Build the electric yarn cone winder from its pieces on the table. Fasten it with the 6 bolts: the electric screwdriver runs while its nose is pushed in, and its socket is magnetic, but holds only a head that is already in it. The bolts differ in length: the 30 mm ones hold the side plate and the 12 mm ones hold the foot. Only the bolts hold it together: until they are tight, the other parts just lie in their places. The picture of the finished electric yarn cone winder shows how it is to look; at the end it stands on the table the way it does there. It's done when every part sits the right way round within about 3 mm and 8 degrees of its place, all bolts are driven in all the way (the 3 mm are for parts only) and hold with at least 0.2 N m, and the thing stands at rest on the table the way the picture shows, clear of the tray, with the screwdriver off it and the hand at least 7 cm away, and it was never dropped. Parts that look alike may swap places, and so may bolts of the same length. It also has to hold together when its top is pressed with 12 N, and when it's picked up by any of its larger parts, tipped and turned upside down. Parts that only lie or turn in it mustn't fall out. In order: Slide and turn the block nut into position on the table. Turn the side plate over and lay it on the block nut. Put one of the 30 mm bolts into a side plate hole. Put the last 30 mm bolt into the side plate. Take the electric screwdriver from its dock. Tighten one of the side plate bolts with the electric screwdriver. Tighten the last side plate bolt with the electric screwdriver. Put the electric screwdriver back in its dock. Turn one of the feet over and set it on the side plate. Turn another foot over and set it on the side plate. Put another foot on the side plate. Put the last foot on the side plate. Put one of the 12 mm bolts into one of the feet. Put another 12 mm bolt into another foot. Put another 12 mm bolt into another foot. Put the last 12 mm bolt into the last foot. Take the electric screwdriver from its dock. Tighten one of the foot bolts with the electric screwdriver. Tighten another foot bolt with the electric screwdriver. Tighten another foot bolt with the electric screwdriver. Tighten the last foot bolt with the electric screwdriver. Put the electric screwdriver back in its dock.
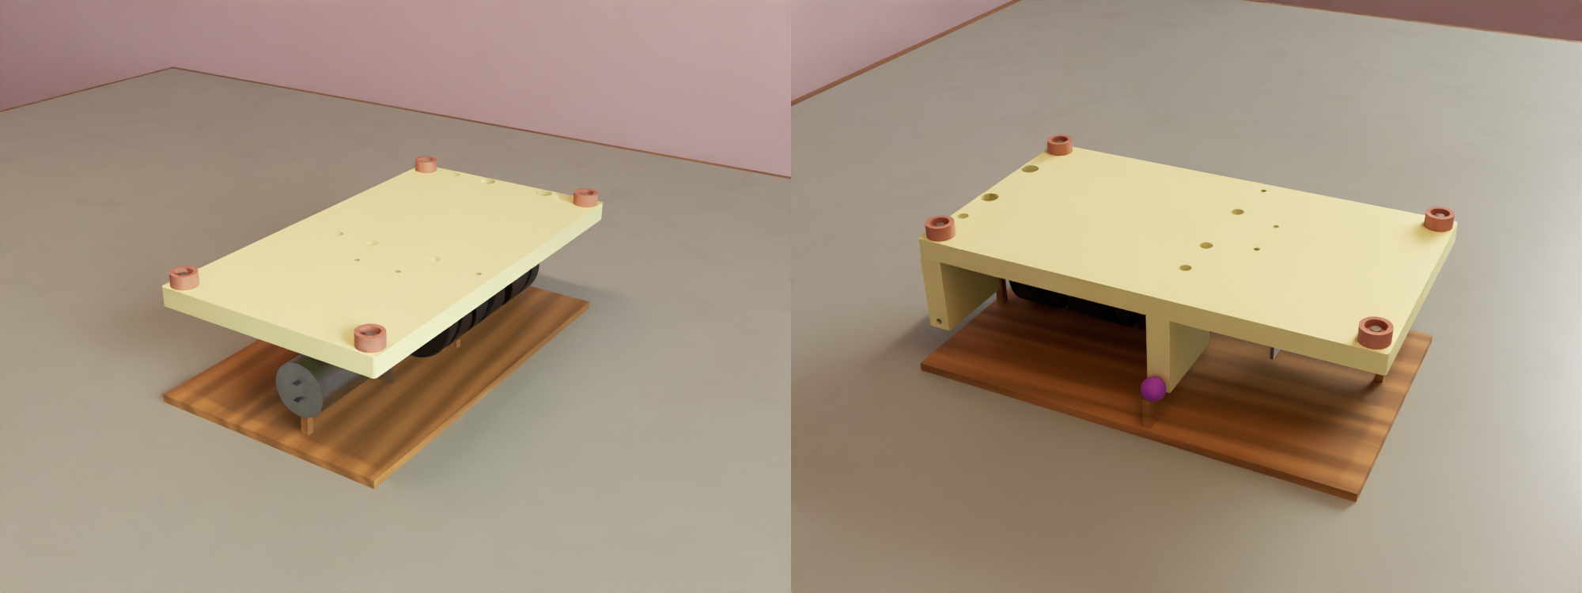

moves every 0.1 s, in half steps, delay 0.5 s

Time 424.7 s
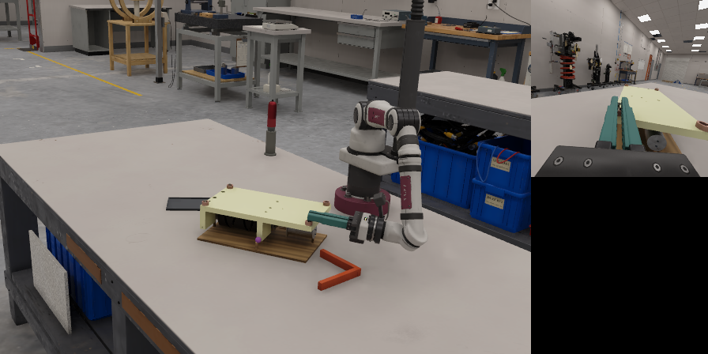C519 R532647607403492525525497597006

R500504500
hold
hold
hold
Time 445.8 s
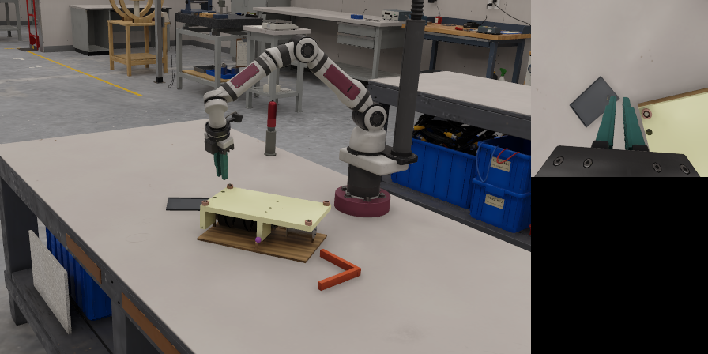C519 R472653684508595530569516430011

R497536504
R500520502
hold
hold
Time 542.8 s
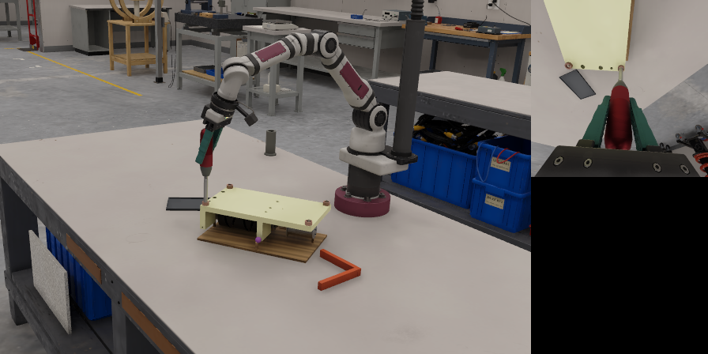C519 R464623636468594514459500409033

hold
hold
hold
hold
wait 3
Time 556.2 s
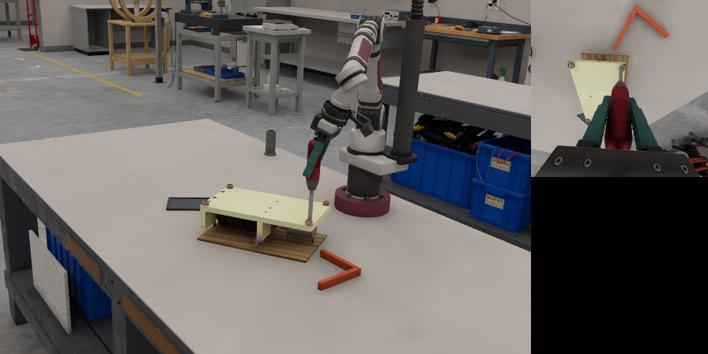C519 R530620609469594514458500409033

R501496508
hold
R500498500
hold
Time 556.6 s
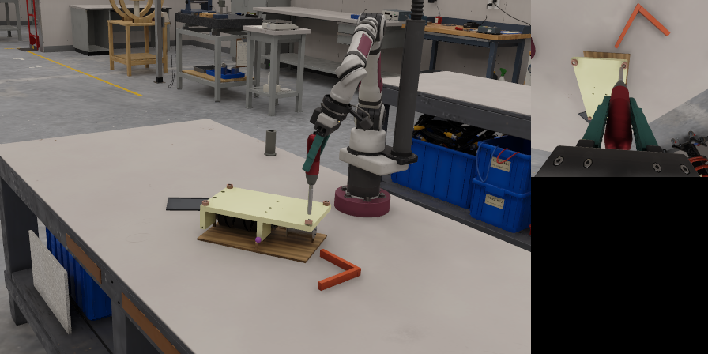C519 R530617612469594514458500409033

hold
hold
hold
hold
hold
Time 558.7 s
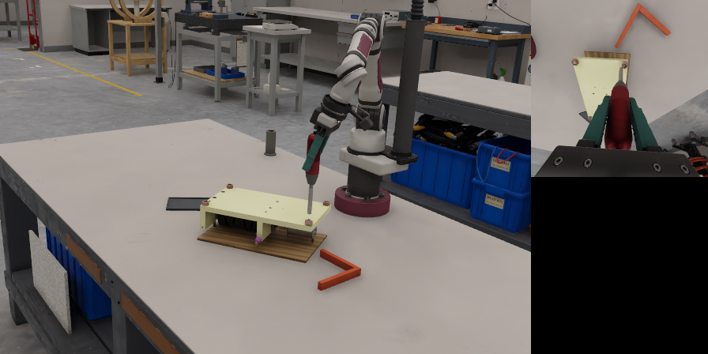C519 R530618610469594515458500409033

hold
hold
hold
R500500498
hold
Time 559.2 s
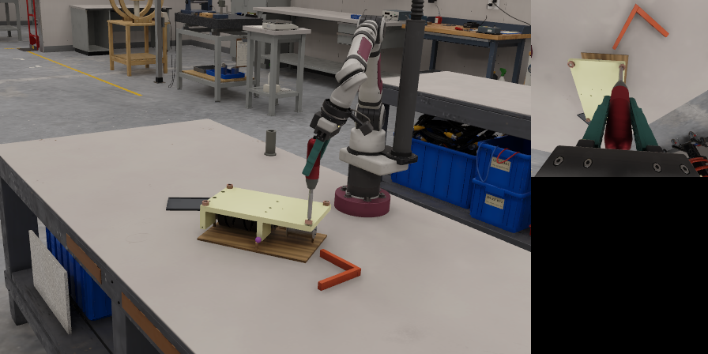C519 R530620609469594514458500409033

R502500500
hold
R500500500
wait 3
R500500500
hold
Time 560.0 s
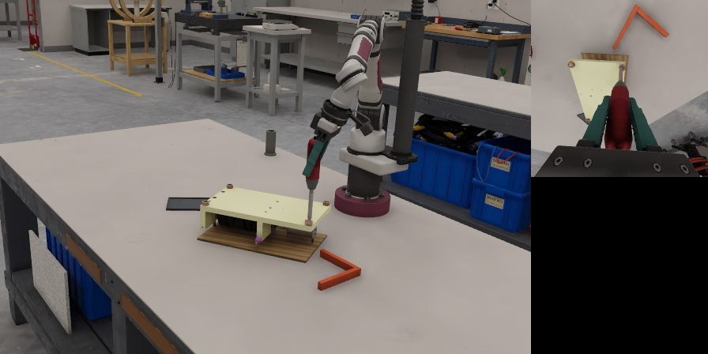C519 R531620609469594514458500409033

hold
hold
R500500500
hold
hold
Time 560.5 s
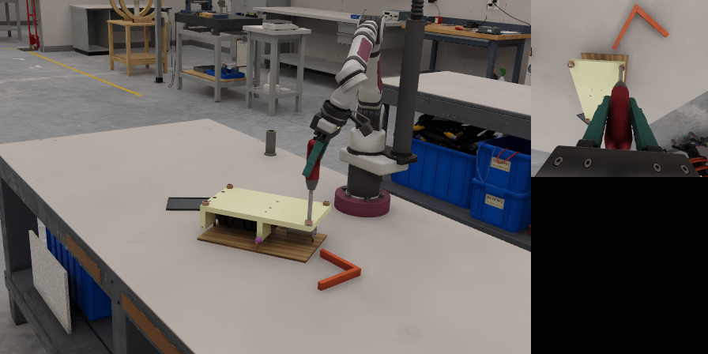C519 R530621609469594514458500409033

hold
hold
hold
hold
hold
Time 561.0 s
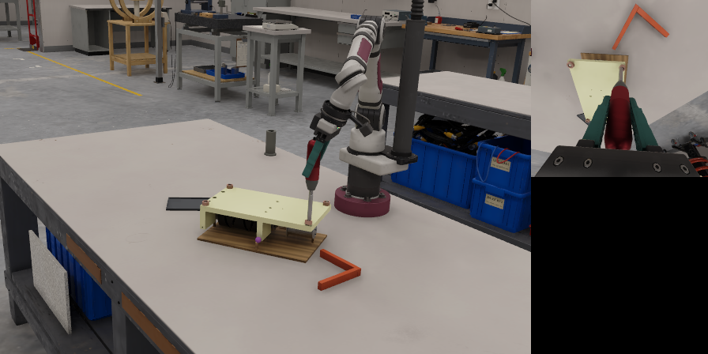C519 R530621609469594514458500409033

R500500498
hold
R498500498
hold
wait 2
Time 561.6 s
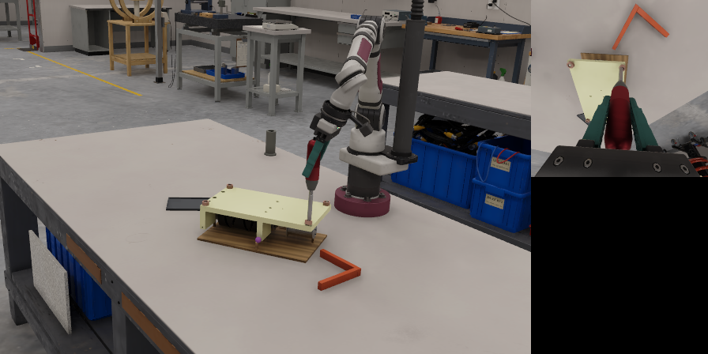C519 R530621609469594514458500409033

hold
hold
hold
hold
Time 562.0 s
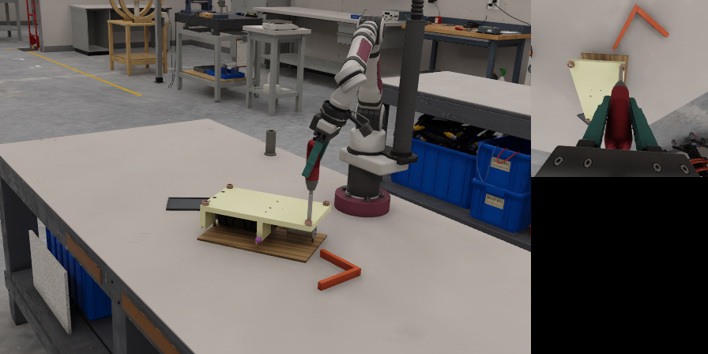C519 R530621609469594515458500409033

hold
R498500498
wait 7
R498504500
hold
R500506500
hold
hold
R498506500
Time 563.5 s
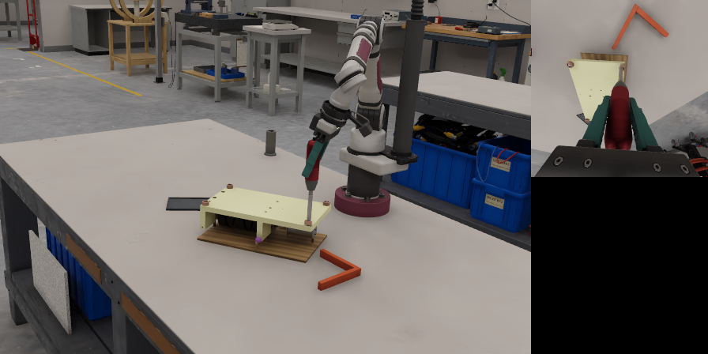C519 R530621608469594515458500409033

hold
hold
R500506500
hold
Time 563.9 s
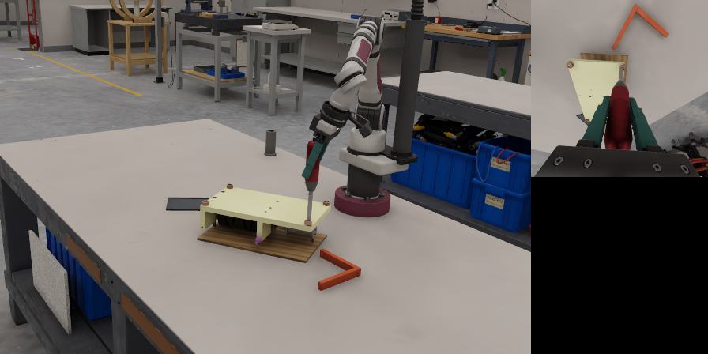C519 R530621608469594514458500409033

hold
R498506500
hold
hold
R500506500
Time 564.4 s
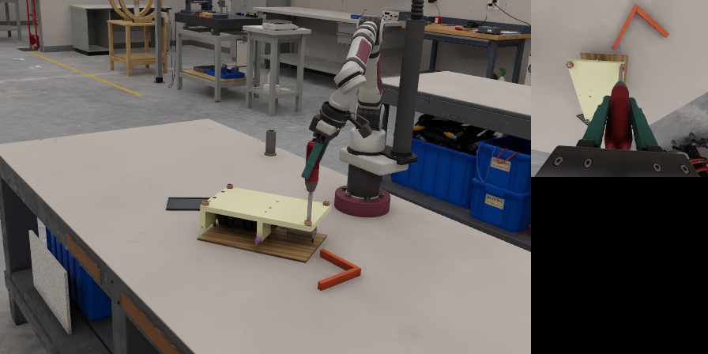C519 R530622608469594514458500409033

hold
hold
hold
hold
hold
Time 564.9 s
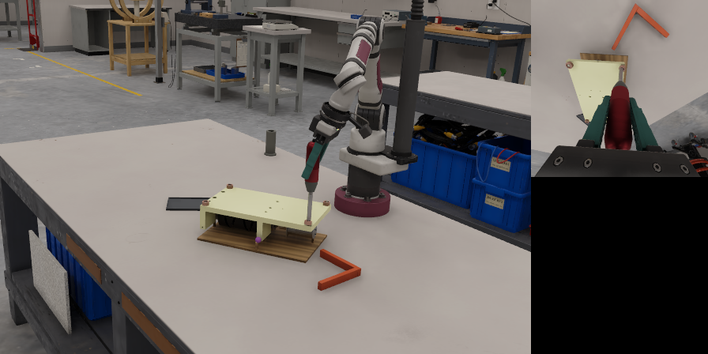C519 R530622608469594515458500409033

hold
R500500500
R500494502
R499488504
R501484508
R502480513
R502482513
R502486513
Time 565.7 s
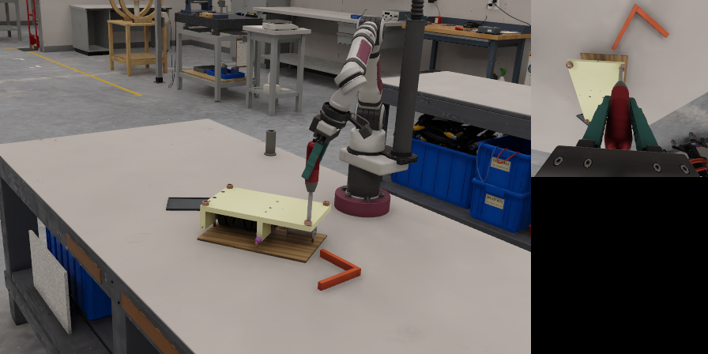C519 R530621608469594515458500409033

R504490513
R502494511
hold
hold
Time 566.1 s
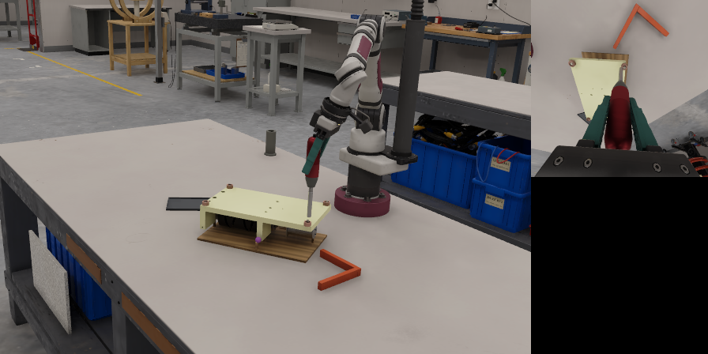C519 R530618610469594514458500409033

hold
hold
hold
hold
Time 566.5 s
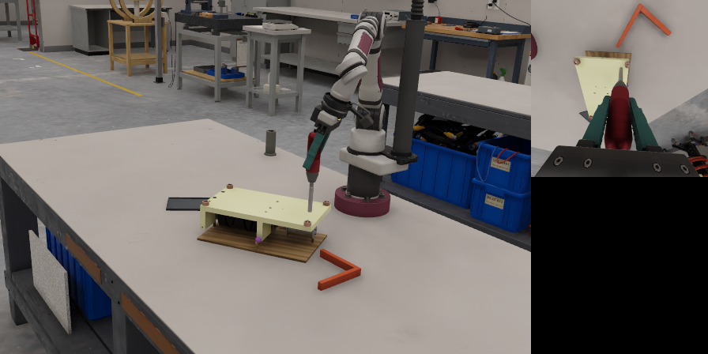C519 R531617613469594514458500409033

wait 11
R499500496
R495502485
R490504474
R486506467
R486508465
R489514472
R491518482
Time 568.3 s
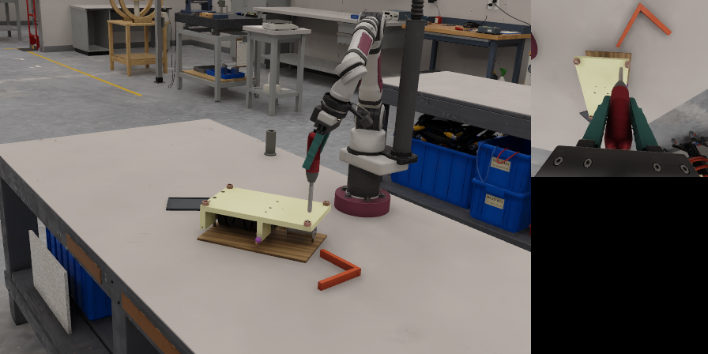C519 R530617611469594514458500409033

R496520491
R499518496
hold
R502502500
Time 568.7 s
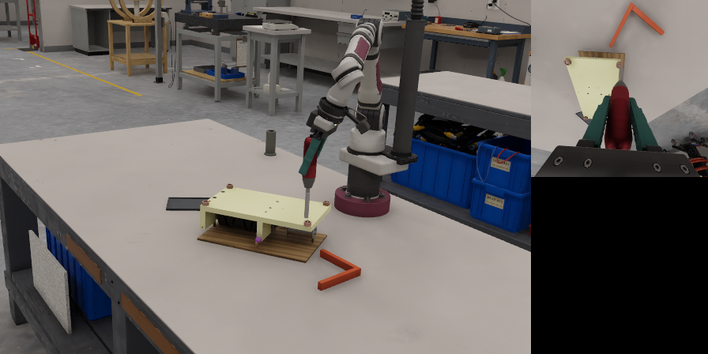C519 R528619605469594515458500409033

hold
hold
hold
R500498502
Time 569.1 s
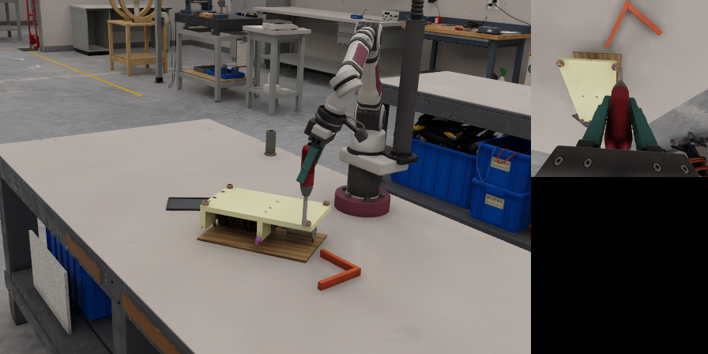C519 R527623603469594514458500409033

hold
R500496502
hold
hold
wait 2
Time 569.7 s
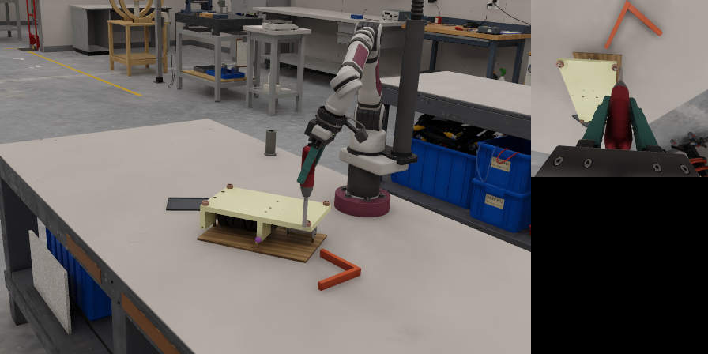C519 R527623604469594514458500409033

hold
R502498500
R504498503
R503500505
R503500505
R503498505
R505498505
R505498505
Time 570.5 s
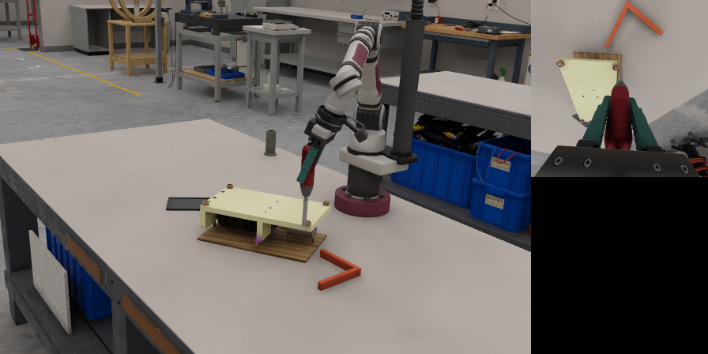C519 R527623604469594514458500409033

R505498505
hold
hold
hold
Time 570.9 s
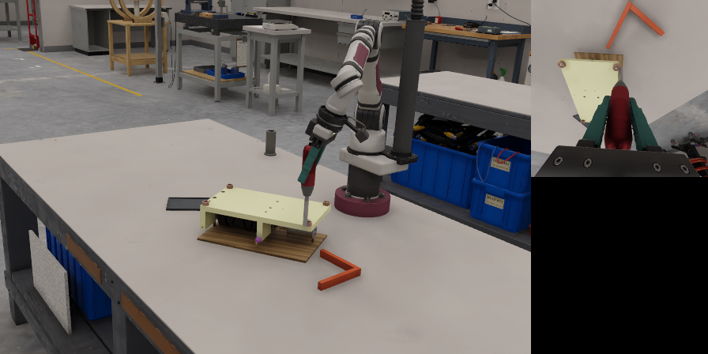C519 R528623605469594514458500409033

hold
hold
hold
R498494500
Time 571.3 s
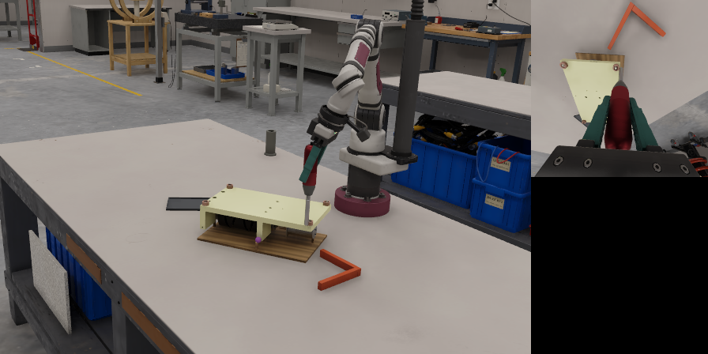C519 R529623606469594514458500409033

R498486498
R500480502
R503478509
R507480518
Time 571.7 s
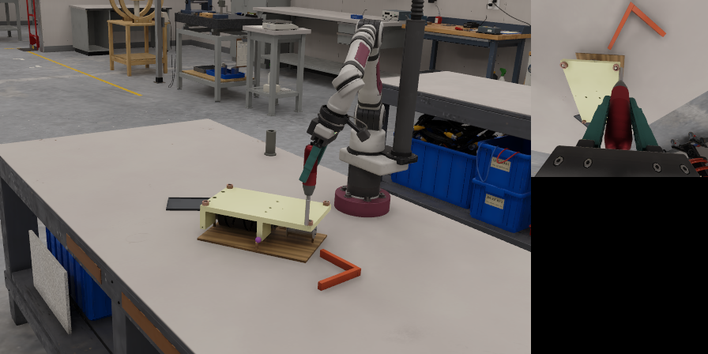C519 R529623606469594514458500409033

R508482524
R510486526
R510490526
R507494518
